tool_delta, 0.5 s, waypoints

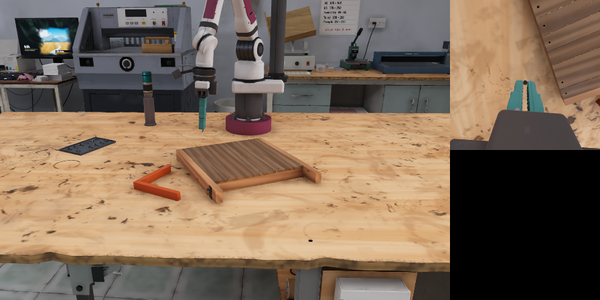R -72 303 1113, -6 100 -1, -9 -1 -100, 6. Camera 384, 0 33 94, 100 1 0

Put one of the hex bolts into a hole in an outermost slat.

R617490490501541487499
